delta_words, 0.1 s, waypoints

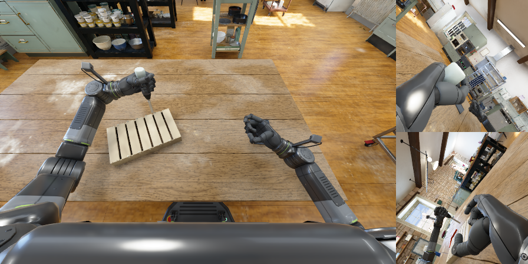R 171 401 271, -98 -21 -6, -6 0 100, 30, tips 16 16 107, 16 78 107, 6 44 74, -10 40 66, -21 39 59. L -158 313 405, 89 -8 -44, -44 6 -90, 0, tips 35 -63 103, 20 -37 69, 6 -35 68, -9 -32 65, -22 -30 62. Base. Head 0 53. Camera 1325, 0 85 53, 100 0 0

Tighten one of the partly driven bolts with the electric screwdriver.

R right 0 tipaway 0 close 1t499500500i500499501m500500500r500500500l500500499 L left 12 down 10 away 7 tipaway 3 cw 3 tipright 3t499497499i501491487m500488491r499488489l500489484 B500500500 E501500
